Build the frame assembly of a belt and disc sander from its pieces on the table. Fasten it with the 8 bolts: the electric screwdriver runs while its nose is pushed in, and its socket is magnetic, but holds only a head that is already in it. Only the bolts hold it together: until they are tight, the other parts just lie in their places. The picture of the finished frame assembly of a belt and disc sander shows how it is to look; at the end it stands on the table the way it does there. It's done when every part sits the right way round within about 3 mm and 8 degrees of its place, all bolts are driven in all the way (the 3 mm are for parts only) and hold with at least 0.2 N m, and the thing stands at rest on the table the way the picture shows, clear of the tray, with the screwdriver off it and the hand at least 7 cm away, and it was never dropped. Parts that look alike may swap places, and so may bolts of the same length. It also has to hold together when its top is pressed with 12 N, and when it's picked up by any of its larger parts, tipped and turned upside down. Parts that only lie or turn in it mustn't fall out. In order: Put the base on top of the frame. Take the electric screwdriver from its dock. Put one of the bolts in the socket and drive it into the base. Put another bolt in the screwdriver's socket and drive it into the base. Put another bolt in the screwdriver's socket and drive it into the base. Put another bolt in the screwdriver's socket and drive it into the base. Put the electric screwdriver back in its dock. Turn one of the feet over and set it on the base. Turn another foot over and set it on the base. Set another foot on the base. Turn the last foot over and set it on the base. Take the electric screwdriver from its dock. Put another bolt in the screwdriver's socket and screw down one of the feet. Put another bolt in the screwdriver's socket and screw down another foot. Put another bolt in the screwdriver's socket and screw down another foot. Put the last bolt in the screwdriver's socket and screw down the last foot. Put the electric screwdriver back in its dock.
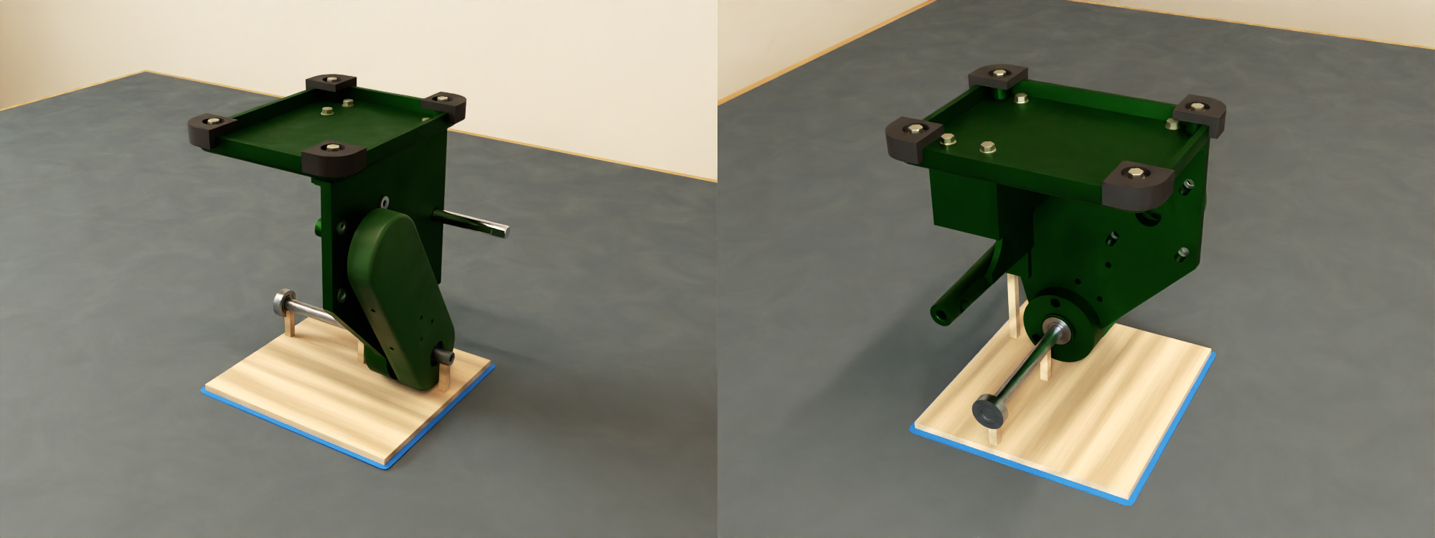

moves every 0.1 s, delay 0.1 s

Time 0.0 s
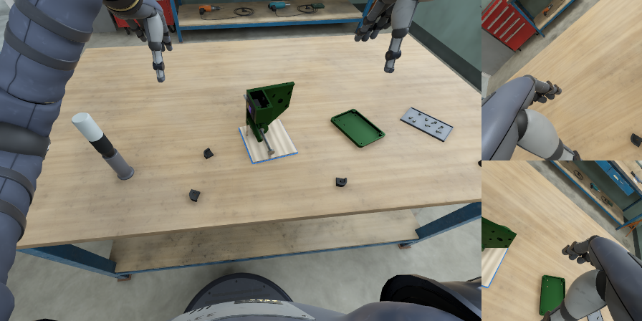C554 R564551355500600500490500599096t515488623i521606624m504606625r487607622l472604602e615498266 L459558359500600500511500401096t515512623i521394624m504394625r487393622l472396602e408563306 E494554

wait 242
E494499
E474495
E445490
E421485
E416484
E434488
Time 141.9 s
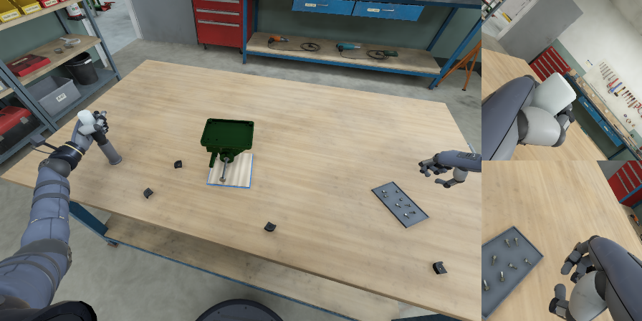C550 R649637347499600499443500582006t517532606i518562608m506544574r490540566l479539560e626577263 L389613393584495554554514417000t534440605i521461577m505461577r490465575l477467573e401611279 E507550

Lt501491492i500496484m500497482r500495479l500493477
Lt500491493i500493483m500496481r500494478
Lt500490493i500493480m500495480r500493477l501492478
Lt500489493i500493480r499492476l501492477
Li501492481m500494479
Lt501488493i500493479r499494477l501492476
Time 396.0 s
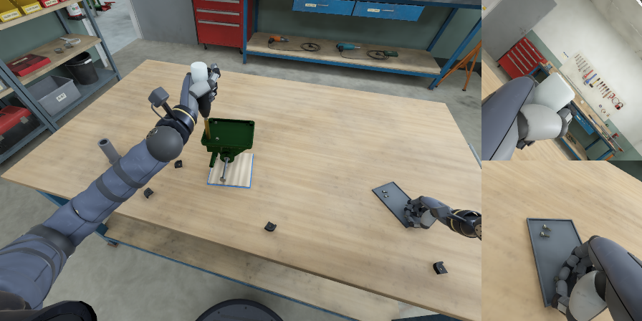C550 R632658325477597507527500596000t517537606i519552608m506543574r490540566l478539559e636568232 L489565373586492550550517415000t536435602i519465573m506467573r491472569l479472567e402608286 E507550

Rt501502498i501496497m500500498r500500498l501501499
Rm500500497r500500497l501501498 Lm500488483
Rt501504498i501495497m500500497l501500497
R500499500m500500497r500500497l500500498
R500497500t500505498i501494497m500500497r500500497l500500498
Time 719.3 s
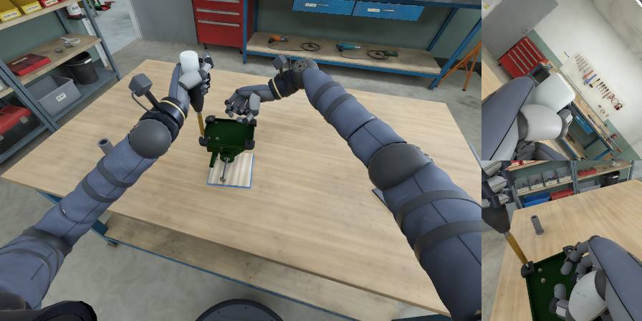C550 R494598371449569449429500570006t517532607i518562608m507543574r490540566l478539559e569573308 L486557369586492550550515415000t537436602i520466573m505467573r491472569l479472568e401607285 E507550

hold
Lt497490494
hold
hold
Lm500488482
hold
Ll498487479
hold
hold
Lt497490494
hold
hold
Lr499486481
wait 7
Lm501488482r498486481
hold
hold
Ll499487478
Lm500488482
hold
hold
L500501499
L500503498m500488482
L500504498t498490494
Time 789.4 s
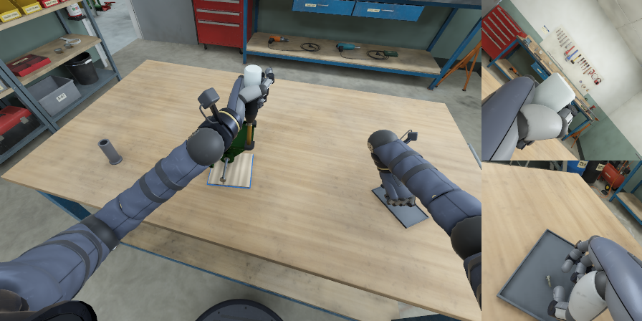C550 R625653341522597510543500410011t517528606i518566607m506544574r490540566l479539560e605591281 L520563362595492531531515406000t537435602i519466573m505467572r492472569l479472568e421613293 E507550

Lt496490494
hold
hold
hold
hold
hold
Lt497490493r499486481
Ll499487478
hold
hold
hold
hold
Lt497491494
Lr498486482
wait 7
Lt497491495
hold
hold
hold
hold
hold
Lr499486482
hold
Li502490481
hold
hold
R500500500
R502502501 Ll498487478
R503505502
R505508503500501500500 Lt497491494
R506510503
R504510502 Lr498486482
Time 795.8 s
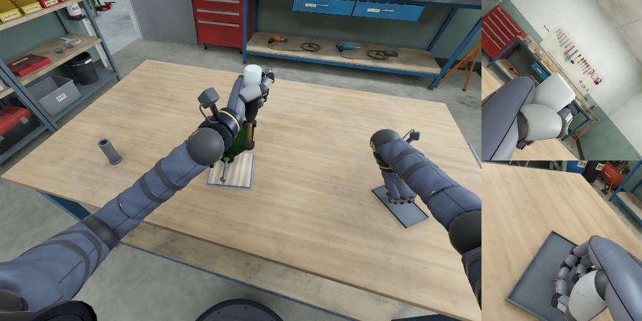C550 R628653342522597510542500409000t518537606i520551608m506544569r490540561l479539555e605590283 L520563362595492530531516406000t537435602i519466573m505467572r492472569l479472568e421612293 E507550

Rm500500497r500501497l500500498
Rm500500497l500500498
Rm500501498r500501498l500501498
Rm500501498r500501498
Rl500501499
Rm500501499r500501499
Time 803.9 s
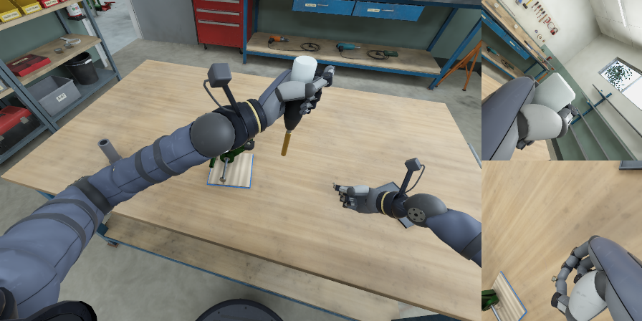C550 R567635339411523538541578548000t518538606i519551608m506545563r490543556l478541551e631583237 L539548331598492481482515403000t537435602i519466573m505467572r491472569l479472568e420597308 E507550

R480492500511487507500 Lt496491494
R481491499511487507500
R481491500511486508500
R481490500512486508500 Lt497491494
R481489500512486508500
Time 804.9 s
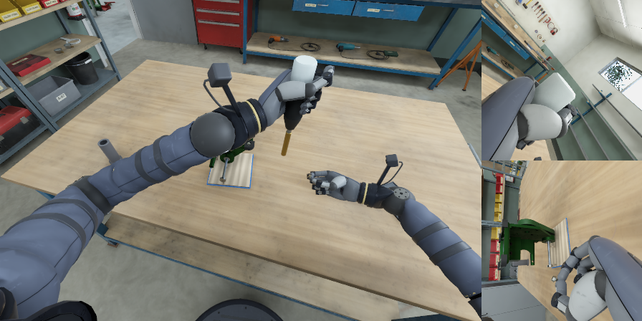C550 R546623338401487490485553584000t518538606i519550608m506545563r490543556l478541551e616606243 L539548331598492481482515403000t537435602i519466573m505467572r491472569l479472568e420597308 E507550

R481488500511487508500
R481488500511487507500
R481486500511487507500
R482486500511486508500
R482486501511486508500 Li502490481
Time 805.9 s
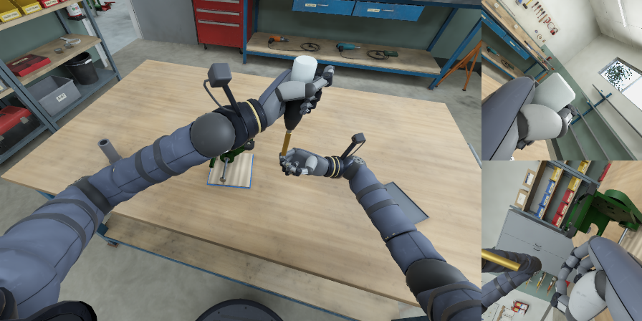C550 R526606336428478434432504573000t518538606i519550608m506545563r490543556l478541551e590613271 L539548331598492481483515403000t537435602i519466573m505467572r491472569l479472568e420597307 E507550

R490483495503496502500 Lm500488484
R494485495501499501500
R497491496
hold
Ll499487479
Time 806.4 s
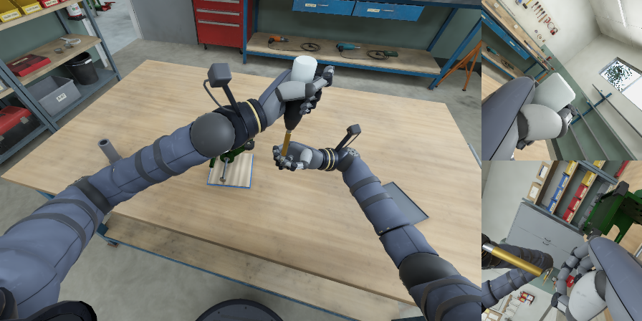C550 R523600334431478431429500571000t518538606i519550608m506545563r490543556l478541551e589613272 L539548331598492481482515403000t537435602i519466573m506467573r491472569l479472568e420597308 E507550

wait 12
Li502490480
hold
hold
hold
Lm499488483r499486482
hold
hold
Rt502516490
hold
hold
Lm500488483l498487478
hold
hold
hold
Ll499487478
hold
Li503490481
R499496500i503487491 Lr498486481
R499493500
R500492499 Lt498491495
R500493499e505498501
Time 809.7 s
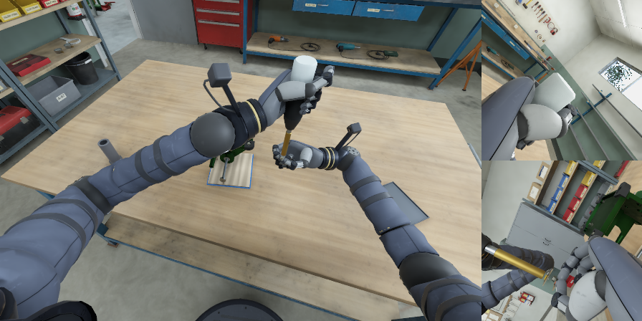C550 R523599334431478431429500571000t518538607i519551608m506545563r490543556l478541551e590613272 L539548331598492481482515403000t537435602i520466573m505467572r491472569l479472568e420597308 E507550

R500493499
R500495499 Lt497491494m500488484r499486482
R500497500500500501500 Lt497491494
R499498500
hold
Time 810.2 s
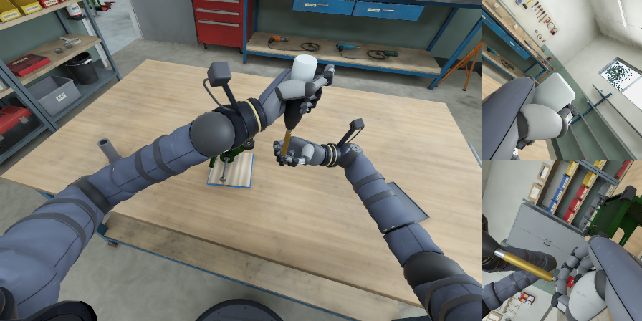C550 R523596334431478431429500571000t518538607i519551608m506545563r490543556l478541551e591612272 L539547331598492481482515403000t537435602i520466573m505467572r492472569l479472568e420597308 E507550

R498499499
R499499499
R500498498 Li502490480
Lr498486482
R501498499
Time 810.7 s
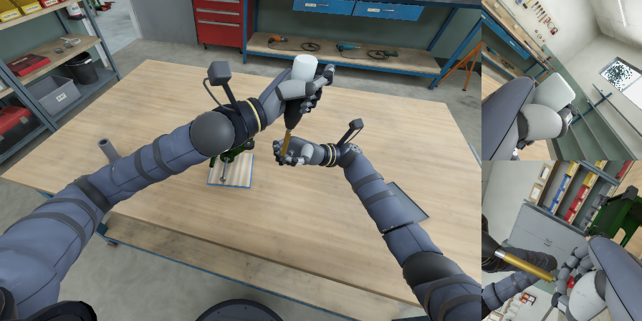C550 R522595333431478431429500571000t518538607i519551608m506545563r490543556l478541551e591612272 L539547331598492481482515403000t537435602i520466573m505467572r492472569l479472568e420596308 E507550

R501498500 Ll499487479
R500498501 Lt496491494
hold
R499498499 Lm500488483
hold
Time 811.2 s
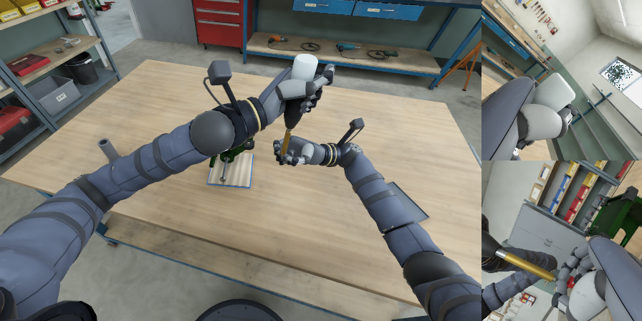C550 R522595334431478431429500571000t517538607i519551608m506545563r490543556l478541551e591612272 L539547331598492481482515403000t537435602i520466573m505467572r491472569l479472568e420596308 E507550

hold
hold
Lt497492495
hold
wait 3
R500499500501502499500 L500500500500498499500
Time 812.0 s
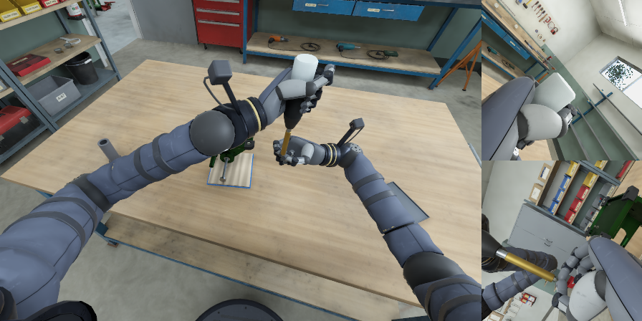C550 R522595334431478431429500571000t517538607i519551608m506545563r490543556l478541551e591612272 L540547331598493481482515403000t537435602i520466573m506467572r491472569l479472568e420596308 E507550

R501499500501508499500 L500501503500492500500l498487479
R502499499500514500500 L501500504500487500500
R502499498500516500500 L501499504500485499500
R501499498500516500500 L501499505501484499500e526519490
R501499498500516500500 L500499506500484500500l499487479
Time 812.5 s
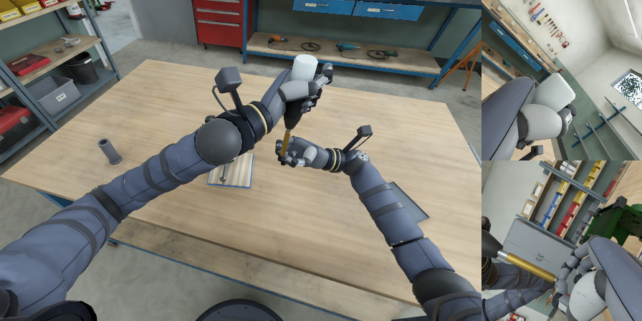C550 R522595334418479446445500584000t517538607i519551608m506545563r490543556l478541551e595616261 L540548334600492501502515401000t537435602i519466573m506467572r491472569l479472568e430605304 E507550

R500499498500515500500 L499499506500484499500
R501499499500515500500 L499499506500484499500
R501499499500516500500 L499499505500484500500
R500500498500516500500e505504476 L499499505500484500500e526507493
R500501498500515500500t503516489 L498498504501484499500
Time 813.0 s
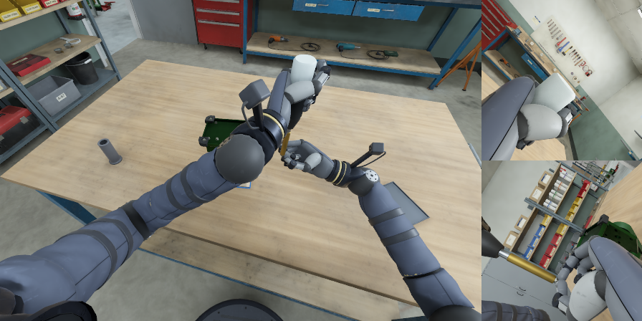C550 R522595335406479473472499596000t517538607i519551608m506545563r490543556l478541551e598619248 L539548339595492530531515406000t537435602i519466573m506467572r491472569l479472568e445612299 E507550

R500501498499515500500 L497498504500484500500r499486483
R500500498499513500500 L498498504500487500500
R501499499500507500500 L499498502500493500500i502490481m500488484
hold
hold
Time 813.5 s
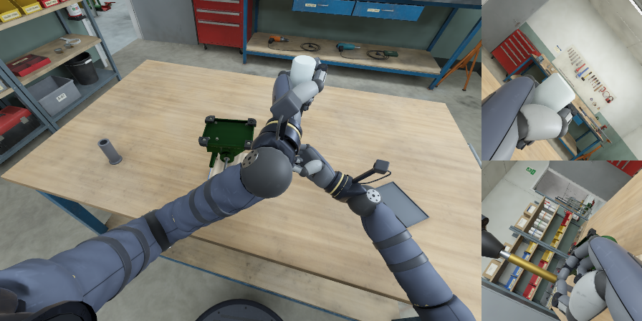C550 R523595335403479493493500600000t517538607i519551608m506545563r490543556l478541551e598620241 L537548342587491549550515415000t537435602i519466573m506467572r492472569l479472568e453614296 E507550

hold
hold
hold
R500500500
hold
Lr498486483
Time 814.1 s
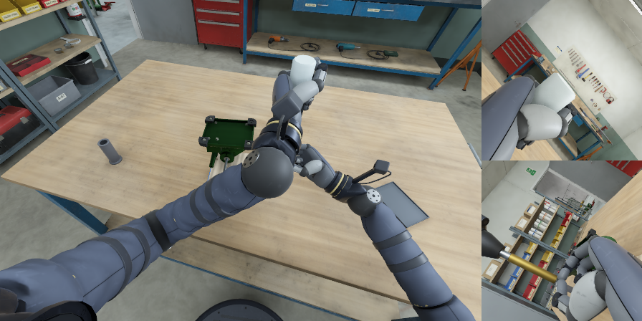C550 R523595335403478493493500600000t517538607i519551608m506545563r490543556l478541551e598621240 L537548342586491549550515415000t537435602i519466573m506467572r492472569l479472568e453614296 E507550

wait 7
Rt503516489
hold
hold
hold
hold
Rt502511493i502491494
Rt501503498i501497498
Rt500499500i500501500
Rt500497500i500502501 Ll498487479
Rt500496500i499504501
Rt500494500i499507500m500500501r500500501l500500501 L500499499
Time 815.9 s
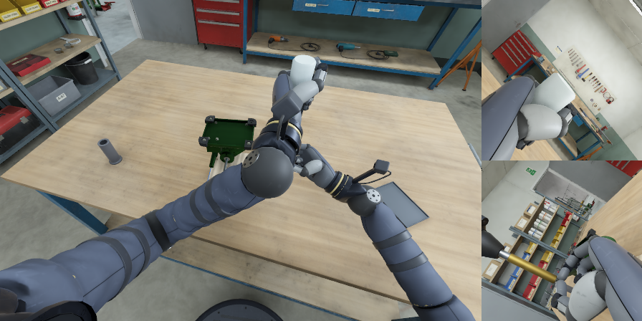C550 R523595335403479493493500600000t518536607i519552609m506545563r490543556l478541551e598621240 L537548342586491549550515415000t537435602i519466573m506467572r491472569l479472568e453614296 E507550

Ri499510499m500499505r500500503l500500503
Rt500498500i499507499m500498507r500499504l500499503 Ll499487479
Rm500498508r500498507l501498506
Rm500500506r500499504l500499503 Lr499486483
Rm500500504r499501503l500500503
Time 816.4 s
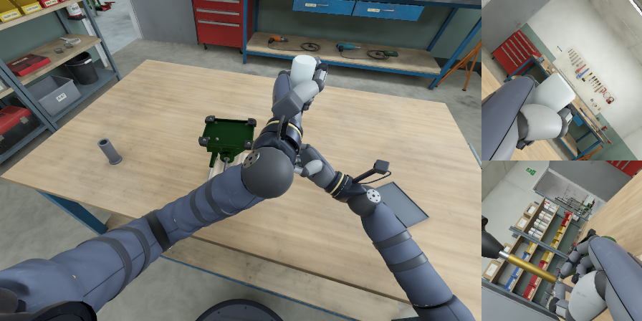C550 R523595335403478493493500600005t518532607i518562608m506543571r490541563l479540557e598620240 L537547342586491549550515415000t537435602i519466573m506467572r491472569l479472568e453614296 E507550

Rr500500502l500500502
R501501499m500500502r500500502 Lm499488484
R503504500
R506508500r500499501l500500501 L499499501
R510514501r500499501 L498498504m500488484
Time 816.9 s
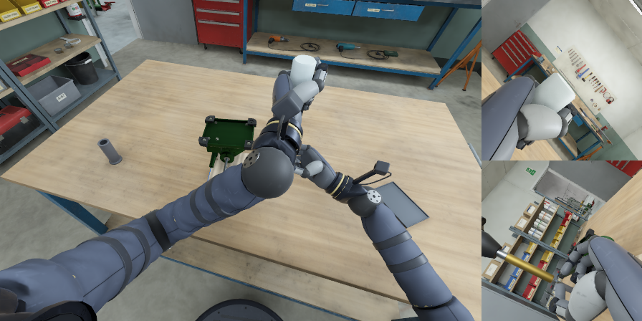C550 R524596335403478493493500600006t518532607i518562608m506543574r490541565l479540558e598621240 L537547342586491549550515415000t537435602i519466573m505467572r492472569l479472568e453614296 E507550

R512519505500500499500t500499500i500501500l500499501 L496498511500501501500t498492495e491494509
R510521517501501494500r500500501 L490497527500504501500
R506520530501501488500 L485496542499506501500e469483519
R500519538501500485500 L482496547499507501500e463478521
R497518542501500484500 L481498548500506501500t497492495e464478518
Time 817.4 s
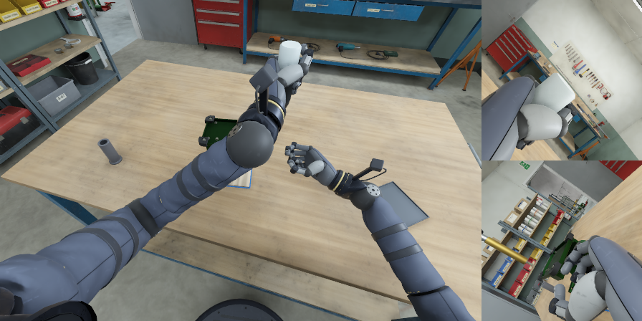C550 R528608347400493493493500600007t518531607i518563608m506543574r490540566l478539560e597619249 L532546358590492543543515411000t537435601i519466573m505467572r492472569l479472568e441607303 E507550

R495514543501501484500 L482501547500506501500
R494511543501501484500 L482504546500507500500r498486483
R493511544501501484500 L482509545500507500500e474482509
R492510545501501484500 L483514541499505501500
R489509544501501483500 L488517526499503501500
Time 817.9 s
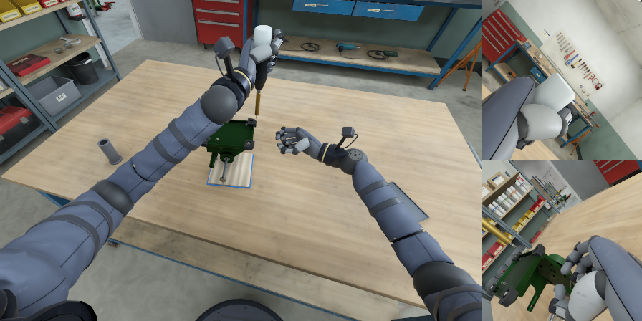C550 R525617372403523494493500600007t518531607i518563608m506543574r490540566l478539560e593610273 L524551383595492532533515407000t537434601i519466573m505467572r491472569l479472567e427599308 E507550

R489507541501501484500 L495517510
R491505535501502487500 L499513501
R493504526501502490500 L500507499500500501500
R496502514500501494500 L500503499
hold
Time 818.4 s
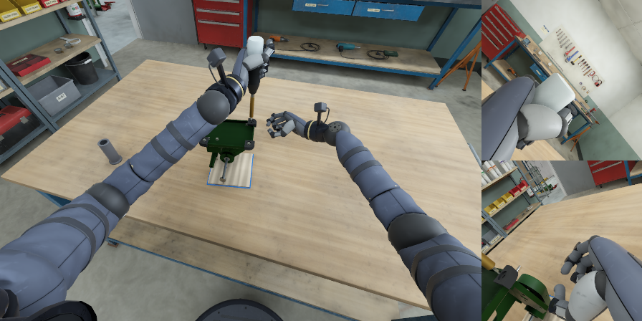C550 R521621388410543495494500600007t518531607i518563608m506543574r490540566l478539560e584601289 L522558385595492530531515406000t537434601i519466573m505467572r491472569l479472567e426601306 E507550

hold
hold
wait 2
Lt497492496m500488484
hold
hold
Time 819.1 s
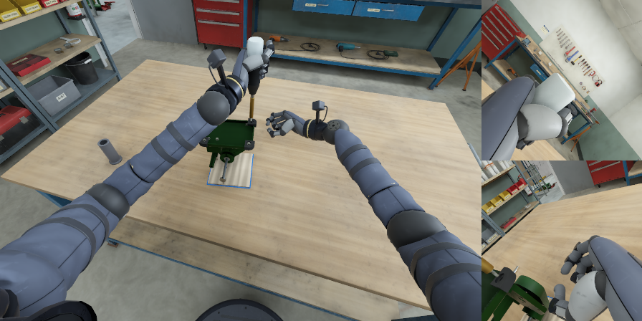C550 R521621389410543495495500600007t518531607i518563608m506543574r490540566l478539560e584601289 L522558385595492530531515406000t537435602i519466573m505467572r491472569l479472567e426601306 E507550

Lt496492495
hold
hold
hold
Li503490480
hold
Lt497492495
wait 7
Lt497492495
hold
hold
hold
Lr499486483
hold
hold
hold
hold
hold
L502501499r498486483
L503502499
hold
L501500499
L500501499i502490481
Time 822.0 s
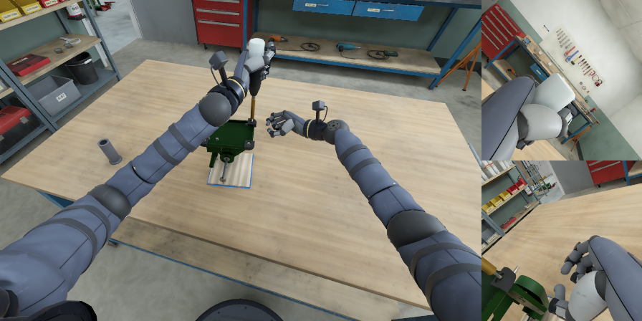C550 R521621388410543495495500600007t518531607i518563608m506543574r490540566l478539560e584601289 L523559385595492530531515406000t537435602i520466573m505467572r491472569l479472567e427602306 E507550

L500502500t497493495
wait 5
Lm501488485
hold
hold
hold
L500500499t498494497m500488485
hold
hold
hold
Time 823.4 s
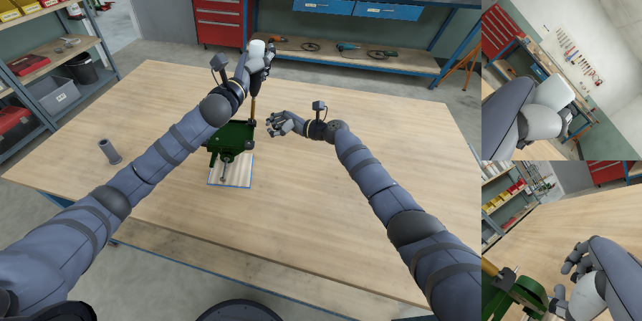C550 R521621389410543495495500600007t518531607i518563608m506543574r490540566l478539560e584601289 L523559385595492530531515406000t537435602i519466573m505467572r491472569l479472567e427602306 E507550

hold
hold
Lm499488484
hold
hold
Lt497493496
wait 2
L500499500
L499497500
L498497499m500488484
hold
L499498498
hold
L500500499
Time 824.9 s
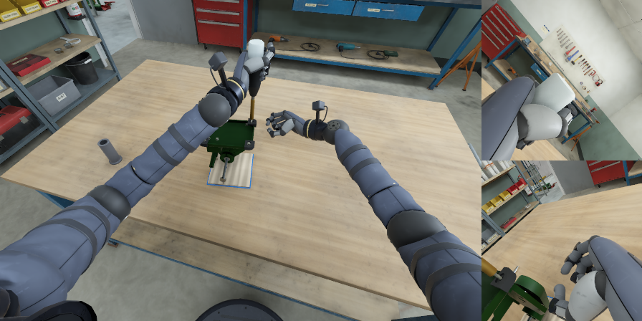C550 R521621388410543495495500600007t518531607i518563608m506543574r490540566l478539560e584601289 L522559385595492530531515406000t537435602i519466573m505467572r491472569l479472567e427602305 E507550

L500502500
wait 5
L500499499
Lt496493496
hold
hold
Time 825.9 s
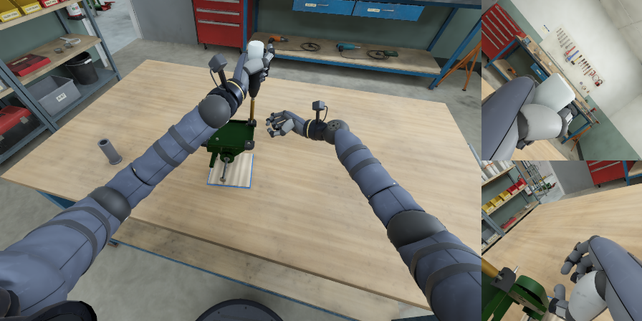C550 R521621388410543495495500600007t518531607i518563608m506543574r490540566l478539560e584601289 L522560385595492530531515406000t536435602i519466573m505467572r491472569l479472567e427603305 E507550

Li503490480
L500500499
L500501499
L500502499m501488484
L500503499
hold
Lm500488484
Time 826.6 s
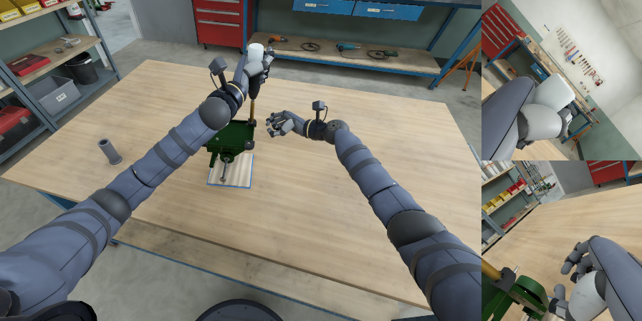C550 R521621388410543495495500600007t518531607i518563608m506543574r490540566l478539560e584601289 L522561385595492530531515406000t536435602i520466573m506467572r491472569l479472567e427604304 E507550

Lt497494496
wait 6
Lt498493496
Li502490480
hold
Lm499488484
hold
R505499499
R521500497e513498496 L501501500m500488484
R537500495 L502502500
R547499494 L503503500
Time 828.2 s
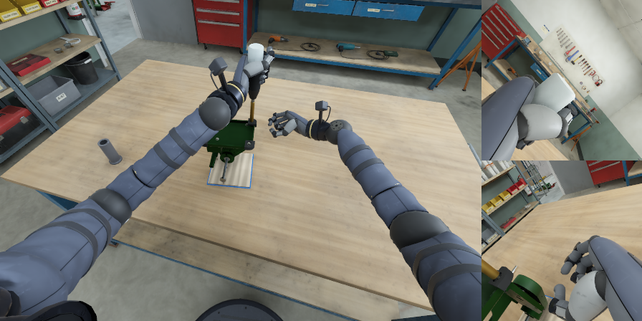C550 R527620388410543496495500600007t518531607i518563608m506543574r490540566l478539560e589600287 L523561385595492530531515406000t537435602i519466573m505467572r491472569l479472567e428604305 E507550

R549500494 L502504500t497493496
R546500494 L501504501
R537500495 L501504501i502490481
R520500498
hold
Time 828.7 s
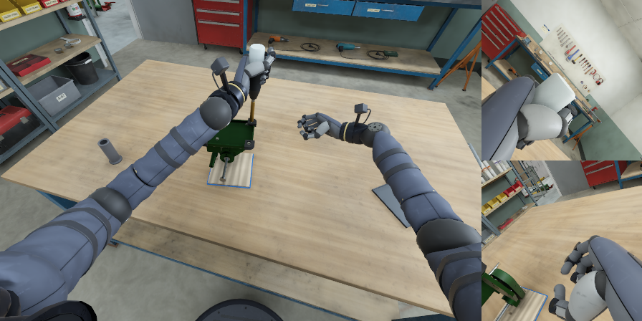C550 R549620385410543496495500600007t518531607i518563608m506543574r490540566l478539560e596599284 L523562385595493530531516406000t537435602i519466573m505467572r491472569l479472567e427603305 E507550

hold
Lr499486483
L500504500
hold
L500504501
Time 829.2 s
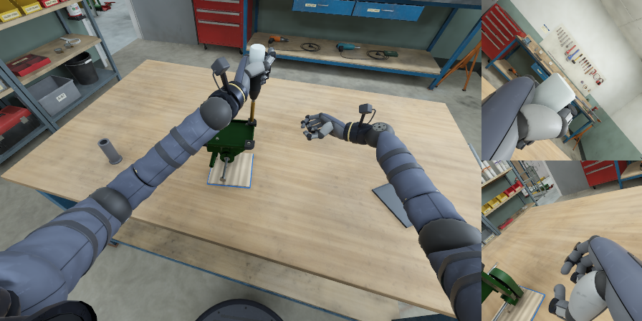C550 R550620385410543495495500600007t518531607i518563608m506543574r490540566l478539560e596598284 L523562385595493530531516406000t537435602i519466573m505467572r492472569l479472567e427603305 E507550

hold
L501504501r498485484
hold
hold
L500504501
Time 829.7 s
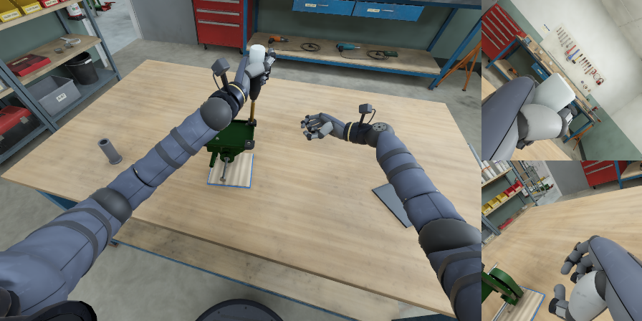C550 R550620385410543495495500600007t518531607i518563608m506543574r490540566l478539560e596598284 L523562385595494530531516406000t537435602i519466573m505467572r492472568l479472567e428604305 E507550

Lr498485485e500502498
L500504501
hold
L500504501
hold
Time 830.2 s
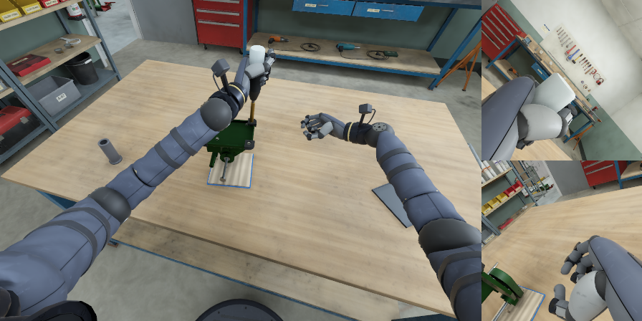C550 R550620385410543495495500600007t518531607i518563608m506543574r490540566l478539560e596598284 L523562385595493530531516406000t537435602i519466573m505467572r492472568l479472567e427603305 E507550

Lr498485485
L500504501
Lt496493496
L501504501
Lr498485486
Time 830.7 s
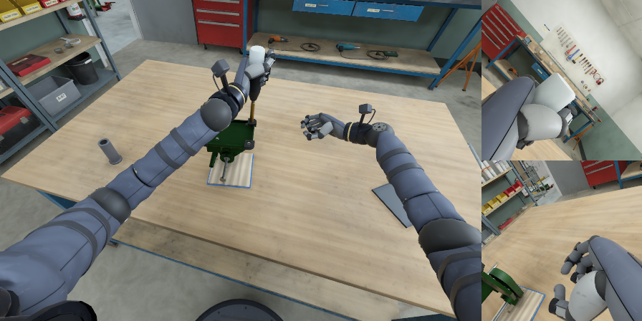C550 R550620385410543495495500600007t518531607i518563608m506543574r490540566l478539560e596598284 L523563385595493530531515406000t537435602i519466573m505467572r491472568l479472567e427603305 E507550

L501504501
Li502490480
hold
hold
hold
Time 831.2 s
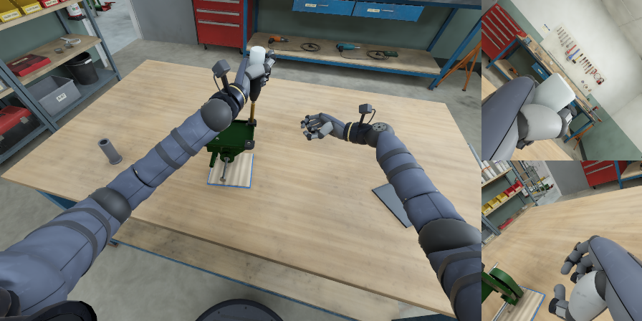C550 R550620385410543495495500600007t518531607i518563608m506543574r490540566l478539560e596598284 L523563386595494531531515406000t536435602i519465573m505467572r491472568l479472568e427604305 E507550

hold
Lt497492496m501488483
L500503501i503490480
L499501500
L499499500t497492495
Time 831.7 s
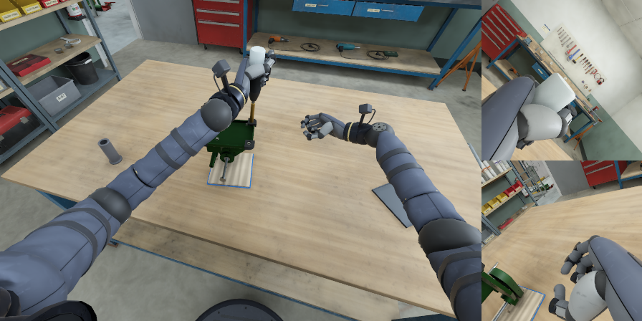C550 R550620385410543495495500600007t518531607i518563608m506543574r490540566l478539560e596598284 L523563385595494530531515406000t536435603i519466573m506467572r491472568l479472568e427603305 E507550

L498499500
L498498500m500488483
hold
L499499499
hold
